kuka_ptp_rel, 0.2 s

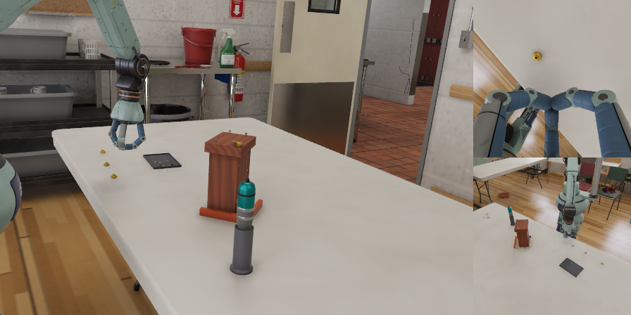R joints -29 46 99 -2 40 91, 418 240 97, -13 -6 -99, 50 -87 -1, 0, tips 0 -9 129, 7 3 128, -8 4 128. Torso joints 321. Base. Camera 31 -1029 494, 50 82 -29, 86 -51 6

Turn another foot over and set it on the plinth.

PTP_REL {A1 -4.37, A2 2.67, A3 -3.55, A4 -0.42, A5 -0.81, A6 0.14}
GRIP(0.0)
SET_thumb({thumb_x 0.0, thumb_y 1.2, thumb_z 0.9})
SET_index({index_x -0.6, index_y -0.1, index_z 0.8})
SET_middle({middle_x 0.4, middle_y -0.7, middle_z 0.9})
